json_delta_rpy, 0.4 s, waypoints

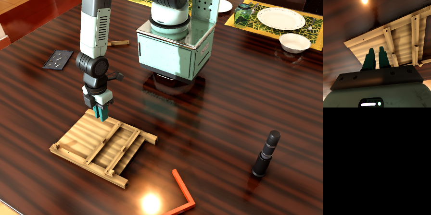R 428 -70 81, 3 -1 -100, 16 99 -1, 16. Camera 919 451 813, -61 -34 -71, -49 87 0

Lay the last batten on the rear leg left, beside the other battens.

{"arm": {"position": {"x": -78.7, "y": -65.6, "z": -0.9}, "rotation": {"roll": -0.8, "pitch": -4.1, "yaw": -25.6}, "grip": 0.29}}
